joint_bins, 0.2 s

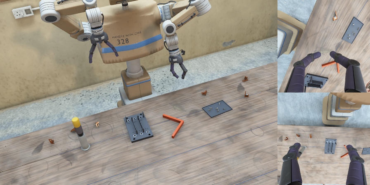R joints 144 32 -96 123 -84 49 91, 273 -214 387, 0 0 -100, 0 100 0, 126, tips 0 -74 146, 0 74 147. L joints 115 19 -116 127 -71 -2 46, 342 199 174, 19 9 -98, 83 51 21, 24, tips 0 25 145, 0 -15 144. Torso joints 504. Base. Camera 1472 -299 1025, -78 16 -61, 29 95 -12

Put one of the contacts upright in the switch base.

128 128 128 128 128 128 128 255 128 128 128 128 128 128 119 138 121 137 124 107 185 42 128 134 131 128 112 133 128 128 128 128
